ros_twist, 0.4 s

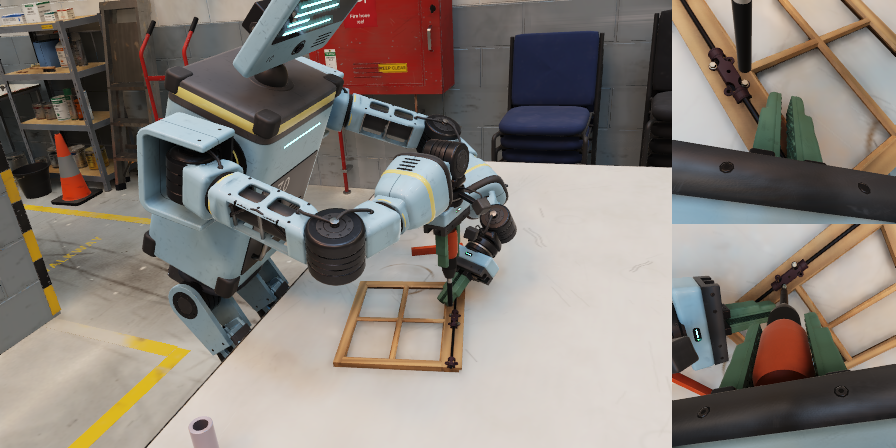R 479 -40 157, 0 0 -100, -21 -98 0, 38. L 457 2 26, -41 -72 -56, -87 49 0, 7. Base. Camera 775 -1096 755, -41 81 -42, 91 41 -11

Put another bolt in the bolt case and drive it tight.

right_twist: {linear: {x: 0.001, y: 0.003, z: 0.023}, angular: {x: 0.00, y: 0.00, z: 0.00}}
right_gripper: {position: 0.000}
left_twist: {linear: {x: -0.004, y: -0.001, z: 0.017}, angular: {x: 0.00, y: 0.00, z: 0.00}}
left_gripper: {position: 0.009}
cmd_vel: {linear: {x: 0.000, y: 0.000}, angular: {z: 0.000}}
